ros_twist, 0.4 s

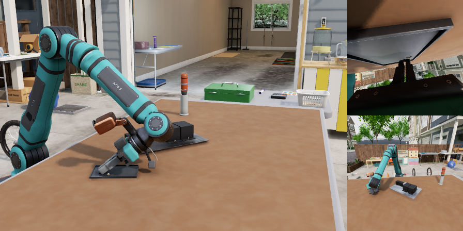R 612 -369 19, -73 -36 -57, 44 -90 0, 6. Camera 1116 -1372 475, -25 94 -25, 97 26 0

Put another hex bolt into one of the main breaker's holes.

twist: {linear: {x: -0.013, y: 0.015, z: 0.070}, angular: {x: 0.02, y: -0.04, z: 0.13}}
gripper: {position: 0.000}
